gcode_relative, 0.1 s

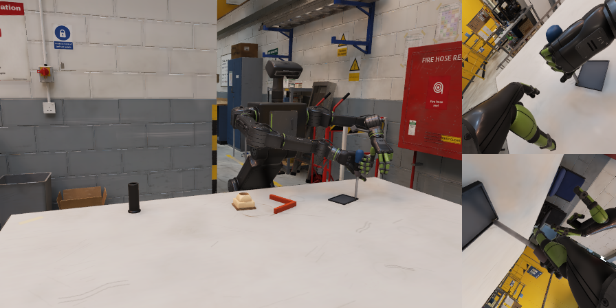R 591 129 131, 96 1 -27, -5 99 -13, 0, tips 65 96 79, 21 44 87, 5 39 81, -11 36 76, -29 44 74. L 500 268 122, -1 0 -100, -97 26 1, 96, tips 15 11 123, 23 -104 125, 6 -104 125, -10 -40 66, -21 -40 60. Base. Camera 1670 -855 468, -92 33 -19, 34 94 1

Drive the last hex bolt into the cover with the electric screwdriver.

T1 G91 G1 X1.1 Y-1.3 Z0.8 A0.4 B0.6 C-0.5 S0.0
T2 G91 G1 X0.0 Y0.0 Z0.0 A0.0 B0.0 C0.0 S95.9
